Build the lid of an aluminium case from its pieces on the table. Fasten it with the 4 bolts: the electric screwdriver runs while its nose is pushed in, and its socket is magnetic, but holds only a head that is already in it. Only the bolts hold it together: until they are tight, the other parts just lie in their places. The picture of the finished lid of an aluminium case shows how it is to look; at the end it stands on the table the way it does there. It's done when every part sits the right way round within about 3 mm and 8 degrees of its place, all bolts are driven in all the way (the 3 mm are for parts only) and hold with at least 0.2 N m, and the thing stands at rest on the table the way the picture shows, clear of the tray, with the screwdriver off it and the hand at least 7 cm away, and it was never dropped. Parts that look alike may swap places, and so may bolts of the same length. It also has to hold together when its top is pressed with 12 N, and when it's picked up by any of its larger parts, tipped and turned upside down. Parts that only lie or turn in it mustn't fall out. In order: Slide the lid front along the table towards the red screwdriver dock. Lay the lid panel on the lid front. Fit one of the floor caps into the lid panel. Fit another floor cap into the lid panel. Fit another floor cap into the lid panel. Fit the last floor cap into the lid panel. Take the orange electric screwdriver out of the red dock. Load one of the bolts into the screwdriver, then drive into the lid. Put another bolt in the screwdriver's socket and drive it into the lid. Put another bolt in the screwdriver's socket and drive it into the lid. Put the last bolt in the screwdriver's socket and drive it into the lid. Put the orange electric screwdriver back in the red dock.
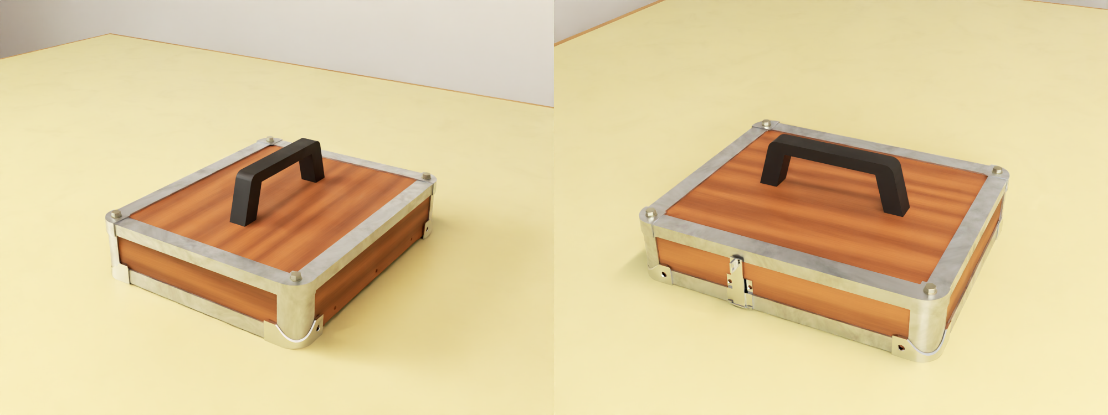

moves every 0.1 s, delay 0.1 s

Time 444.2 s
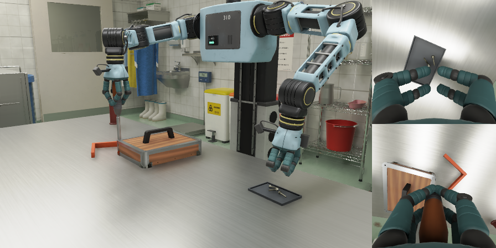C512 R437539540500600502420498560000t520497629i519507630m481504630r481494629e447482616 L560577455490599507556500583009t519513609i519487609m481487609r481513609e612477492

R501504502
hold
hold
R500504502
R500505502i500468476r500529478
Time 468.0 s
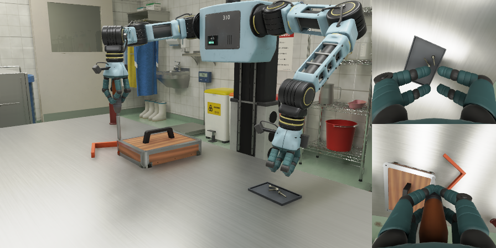C512 R437537540500600503421498561000t520497629i519506630m481505630r481495629e447478616 L560577455490599507556500583010t519513609i519487609m481487609r481513609e612477492

L480510515500498500500
L478513517
L481515514
L488516509500499501500
L494515504
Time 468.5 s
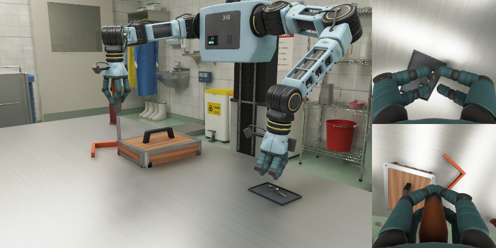C512 R437537540500600503421498561000t520497629i519506630m481505630r481495629e447478616 L553582460490599507554500584011t519514609i519486609m481487609r481513609e608479491

L498514501
L500512500
L500509501
R500499502 L501506501e493501497
L501504501
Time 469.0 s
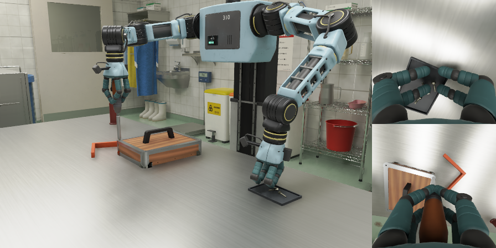C512 R437537540500600503421498561000t520497629i519506630m481505630r481495629e447478616 L551588460489599507553500585011t519514609i519486609m481487609r481513609e604482490

L501503501r500501501
Lr500502502
hold
Lt500499500i500501500m500501500r500502503
Lt500495500i500505500m500505500r500497502
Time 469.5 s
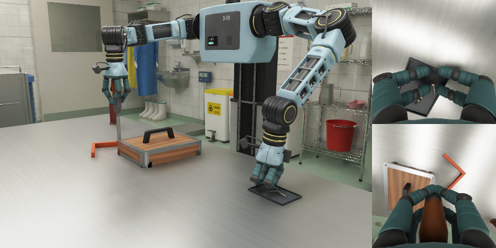C512 R437537541500600503421498561000t520497629i519506630m481505630r481495629e447479616 L551589460489599507553500585011t519514609i519486609m481487609r481512607e604482489

hold
Lt500495500i500505500m500504501r500497502
Lt500496500i500505500m500504501r500496501
Lt500496500i500505500m500504501r500496501
L500500501t500500499i500501499m500501500r500499500
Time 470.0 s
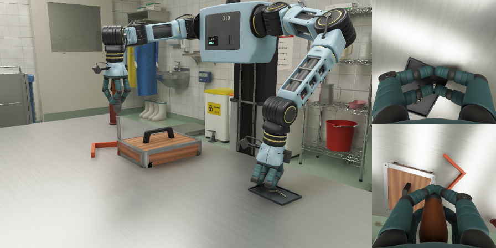C512 R437537541500600503421498561000t520497629i519506630m481505630r481495629e447479616 L551589460489599507553500585000t519507609i519493609m481493608r481507608e604482489

Lt500499498i500502497m500502498r500498498
hold
Lt500499499
hold
Li500502499
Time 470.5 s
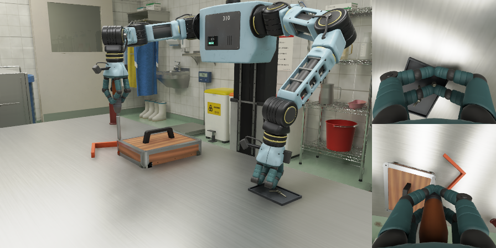C512 R437537540500600503421498561000t520497629i519506630m481505630r481495629e447479616 L551589460489599507553500585000t519507608i519494608m481494607r481507607e604482489

L500499501
hold
L500499500
L500498500
hold
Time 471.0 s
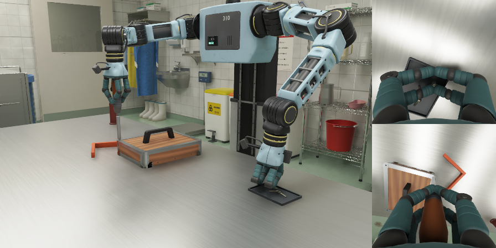C512 R437537540500600503421498561000t520497629i519506630m481505630r481495629e447479616 L551589460489599507553500584000t519507608i519494608m481494607r481506607e604482489

L500498501t500499500
hold
Lt500498499i500503498m500502499r500498499
Li500504498m500503499r500497499
Lt500497498i500504497m500504498r500496498
Li500505497
Lt500497498m500505497r500495497
Lt500496498i500506496m500505496r500495496
Lm500506496r500494496
Lt500496497i500507495m500506495r500494495
L500498502t500496497m500507495r500493495
L500495502i500508494m500507494r500492494
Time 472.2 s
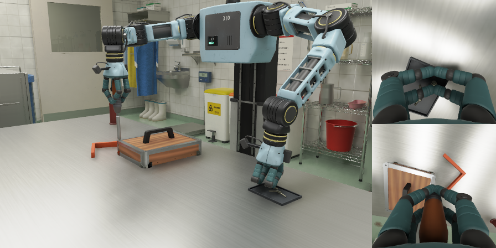C512 R437537540500600503421498561000t520497629i519506630m481505630r481495629e447479616 L551588460489599507554500584000t519506607i519495608m481495607r481506608e604482489

L501492502t500495497
L503490503
L508490505m500508494
L516493507
L523496509
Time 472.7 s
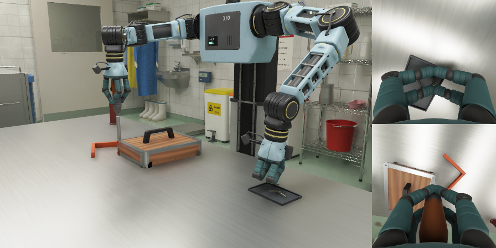C512 R437537540500600503421498561000t520497629i519506630m481505630r481495629e447479616 L553585461489599507553500584000t519505608i519495608m481495608r481506608e607480490

L528499510
L528501511
L523503510
L516505507
L509507504500500499500
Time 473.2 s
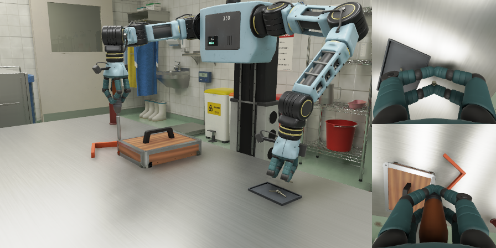C512 R437537541500600503421498561000t520497629i519506630m481505630r481495629e447479616 L563586464489599507554500584000t519505608i519495608m481495608r481506608e614477493

L504508502
L501506502
L500504502t500496497i500507495m500506495r500493495
Lt500500499i500502498m500501498r500498498
Lt500505501i500495501m500495501r500505501
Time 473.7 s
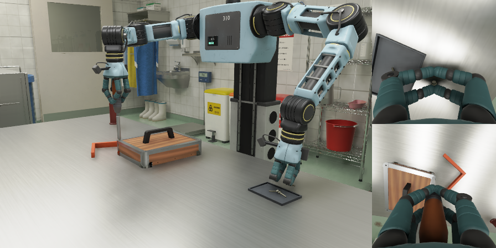C512 R437537540500600503421498561000t520497629i519506630m481505630r481495629e447479616 L564589465490599507554500584000t519506608i519494608m481495607r481506608e613478493

L500499501t500507501i500493501m500492501r500507501
Lm500492502r500508502
Li500496501m500495501r500505501
Lr500502500
hold
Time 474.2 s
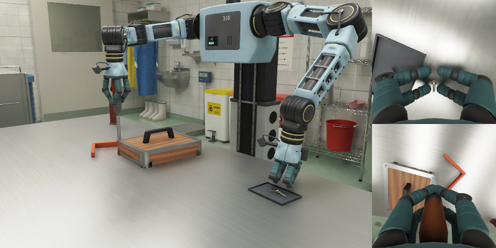C512 R437537540500600503421498561000t520497629i519506630m481505630r481495629e447479616 L564589464490599507553500584009t519513609i519488609m481487609r481513609e613478493

L500497501
L500493501
L502488501
L504485499499500499500
L507482497498500497500
L511479494496500495500
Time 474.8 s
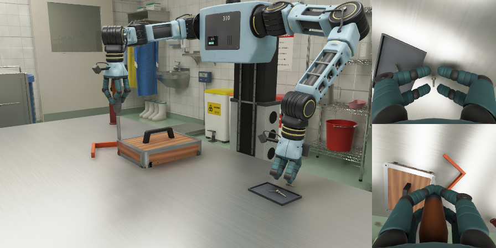C512 R437537540500600503421498561000t520497629i519506630m481505630r481495629e447479616 L565585464491599506553500585009t519513609i519487609m481487609r481513609e616476494

L514478493496500493500
L515479493496500493500
L513483494497500494500
L508489497
L504495499499500498500
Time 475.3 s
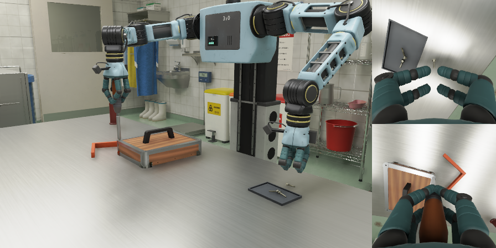C512 R437537540500600503421498561000t520497629i519506630m481505630r481495629e447479616 L571577460499600500554500584009t519513609i519487609m481487609r481513609e620473496

L501498501
hold
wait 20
L501502501
L502509500
L503516500500499500500
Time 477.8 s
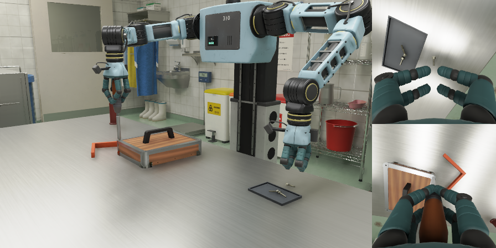C512 R437537540500600503421498561000t520497629i519506630m481505630r481495629e447479616 L571577460500600500554500584009t519513609i519487609m481487609r481513609e620473496

L503520499
L502520500
L501519501
L501518501
L501514501
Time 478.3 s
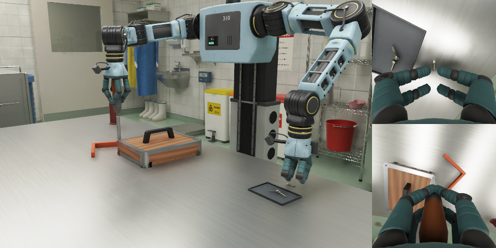C512 R437537540500600503421498561000t520497629i519506630m481505630r481495629e447479616 L572587460500600501553500585009t519513609i519487609m481487609r481513609e615477494

L501511500
L501507500
L500505501
L500504502
hold
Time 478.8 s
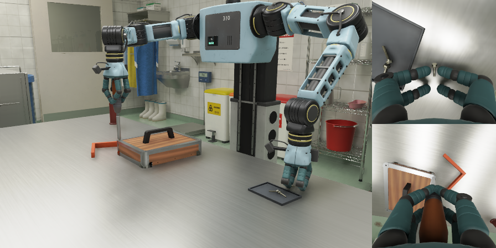C512 R437537540500600503421498561000t520497629i519506630m481505630r481495629e447479616 L572590459500600500553500585009t519513609i519488609m481487609r481513609e613479493

hold
Li500499501m500500501r500500501
L501502501t500497501i500503501m500503501r500497501
Lt500496501i500504501m500504501r500496501
Lt500496501i500504501m500504501r500496501
Lt500495500i500505500m500505500r500495500
Lt500495500i500505500m500505500r500495500
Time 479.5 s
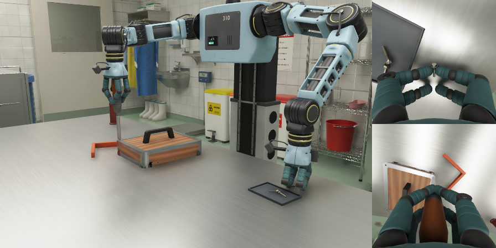C512 R437537541500600503421498561000t520497629i519506630m481505630r481495629e447479616 L572590459500600500553500585001t519508609i519491609m481491609r481509609e613479493

L501501502t500501500i500499500m500504500
Lt500499499i500502498m500502498r500498498
Li500503498
L501500501t500497499i500504498m500503498r500497498
hold
